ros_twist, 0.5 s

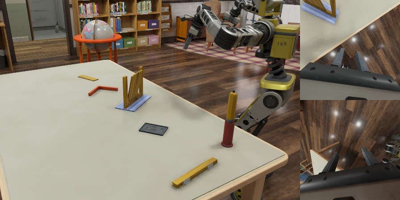R 389 -316 290, 42 1 -91, -89 -18 -42, 71. L 385 321 288, 43 0 -90, 31 -94 14, 36. Base. Camera -291 1729 613, 50 -77 -39, -84 -55 0

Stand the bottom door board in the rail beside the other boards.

right_twist: {linear: {x: 0.042, y: 0.052, z: 0.001}, angular: {x: 0.00, y: 0.00, z: 0.14}}
right_gripper: {position: 0.071}
left_twist: {linear: {x: -0.046, y: 0.051, z: 0.001}, angular: {x: -0.01, y: 0.01, z: 0.14}}
left_gripper: {position: 0.036}
cmd_vel: {linear: {x: 0.112, y: 0.008}, angular: {z: 0.312}}
